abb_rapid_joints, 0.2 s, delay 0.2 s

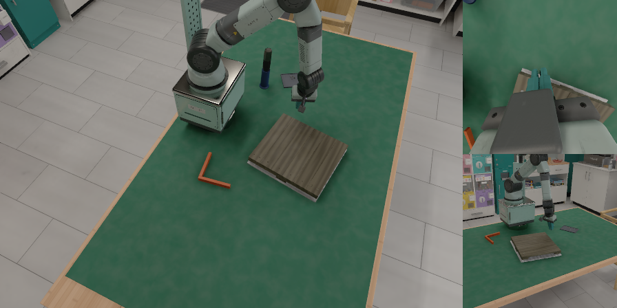R joints -17 43 -2 124 -128 -22 35, 351 128 100, -9 26 -96, 94 35 1, 6. Camera 463 -848 1108, -23 51 -83, 91 41 0
MoveAbsJ [-16.8,43.0,-1.9,124.2,-128.1,-21.9,35.0], vmax, fine, tool0;
g_MoveTo 6.1;

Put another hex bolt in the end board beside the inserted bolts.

MoveAbsJ [-22.0,43.0,-16.7,122.4,-137.7,-21.6,37.9], vmax, fine, tool0;
g_MoveTo 0.1;
